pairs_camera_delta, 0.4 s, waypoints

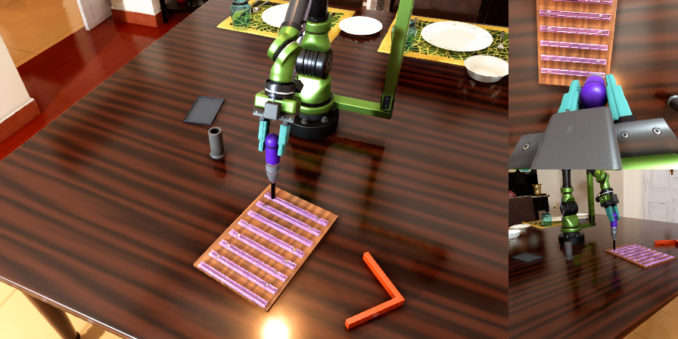R 42 -52 994, -10 91 40, -93 -23 28, 36. Camera 819, -4 -74 -68

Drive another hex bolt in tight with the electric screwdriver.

position x=+0 y=+3 z=+4 rotation rx=+0.2 ry=+0.0 rz=+0.1 grip=-36
